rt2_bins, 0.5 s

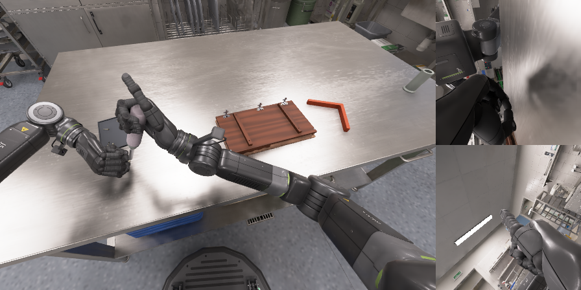R 395 184 258, -40 80 44, 90 26 34, 0, tips 66 95 80, 22 35 68, 5 31 62, -11 28 58, -27 37 70. L 434 227 28, 21 -79 -57, 97 26 0, 0, tips 18 -39 106, 20 -52 108, 7 -44 67, -10 -42 60, -22 -40 55. Base. Camera 158 -3 489, 58 -5 -82, -6 -100 1

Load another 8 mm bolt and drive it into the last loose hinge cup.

0 126 131 122 128 128 128 255 128 128 128 128 128 128 128 128 128 128 128 128 128 128 128 128 128 128 128 128 128 254 129 127 128 128 128 128 128 128 128 128 128 128 128 128 128 128 128 128
